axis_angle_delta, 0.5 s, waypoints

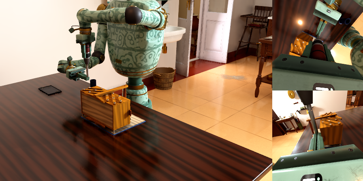R 444 57 177, -9 99 -13, 100 9 0, 2. L 443 66 317, 0 0 -100, -97 -26 0, 35. Base. Camera 1432 1478 757, -65 -67 -36, -72 70 1

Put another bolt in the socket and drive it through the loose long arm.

right position: 0.0 0.0 -0.4; rotation: 0.97 -0.02 0.26 0.4; gripper: 0.0
left position: -0.1 0.0 -0.3; rotation: -0.67 0.61 -0.42 0.3; gripper: 2.5
